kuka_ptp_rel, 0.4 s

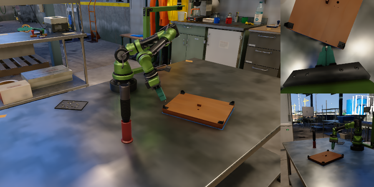R joints -54 66 -87 133 62 105 18, 352 -4 58, 31 30 -90, 75 -66 3, 5. Camera 1079 -730 534, -71 57 -40, 63 78 -2

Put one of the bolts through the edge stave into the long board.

PTP_REL {A1 -1.05, A2 1.38, A3 0.50, A4 -1.25, A5 1.48, A6 0.10, A7 2.12}
GRIP(0.0)
